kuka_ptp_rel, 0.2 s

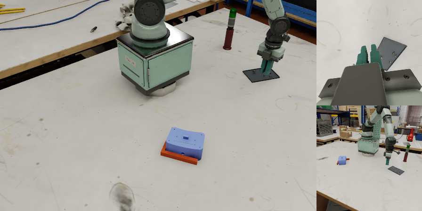R joints -54 51 -5 99 8 30 125, 324 355 95, 0 0 -100, -99 -14 0, 11. Camera 875 -688 816, -59 48 -65, 63 78 0

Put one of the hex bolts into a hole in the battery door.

PTP_REL {A1 -3.73, A2 3.73, A3 0.41, A4 -4.55, A5 -0.62, A6 0.67, A7 0.41}
